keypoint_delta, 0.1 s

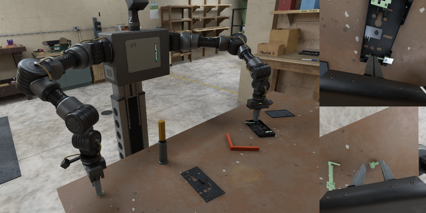R -264 581 623, 0 100 0, -52 0 85, 42. L 542 587 1141, -1 100 -1, -100 -1 -7, 1. Base. Camera 624, -2 39 92, 100 5 0

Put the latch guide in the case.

L500504500496499500505499500 B500500500
